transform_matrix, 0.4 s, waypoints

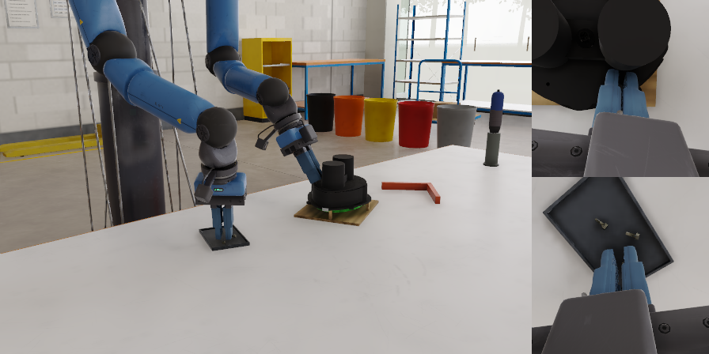R 478 -91 25, -14 13 -98, 69 72 0, 9. L 457 190 87, 50 16 -85, 30 -95 0, 6. Base. Camera 1277 -635 389, -75 61 -25, 64 77 -1
right matrix: -0.708 0.692 -0.141 0.478 0.680 0.722 0.130 -0.091 0.192 -0.004 -0.981 0.025; gripper: 0.009
left matrix: 0.813 0.300 0.500 0.457 0.253 -0.954 0.161 0.190 0.525 -0.004 -0.851 0.087; gripper: 0.006
base: 0.000 0.000 0.000

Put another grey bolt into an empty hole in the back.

right matrix: -0.708 0.692 -0.141 0.477 0.680 0.722 0.131 -0.089 0.192 -0.003 -0.981 0.016; gripper: 0.010
left matrix: 0.813 0.300 0.499 0.457 0.253 -0.954 0.161 0.190 0.525 -0.005 -0.851 0.086; gripper: 0.000
